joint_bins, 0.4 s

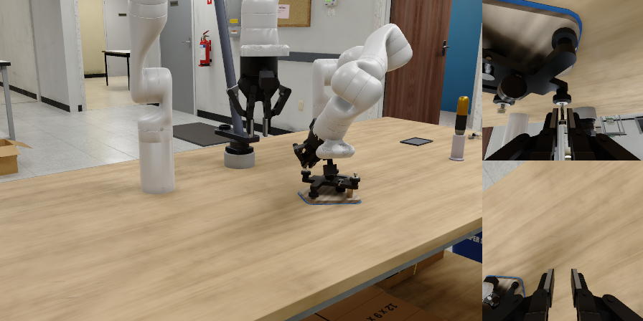R joints -22 20 -33 99 12 65 135, 461 -305 1001, 0 0 -100, -49 -87 0, 22. L joints 26 78 -57 46 -154 -110 137, 354 -42 858, -66 26 -70, -40 -92 3, 10. Camera 1216 -934 1189, -76 59 -26, 61 79 0

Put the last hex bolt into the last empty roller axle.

128 128 128 128 128 128 128 64 128 130 128 128 129 129 129 0
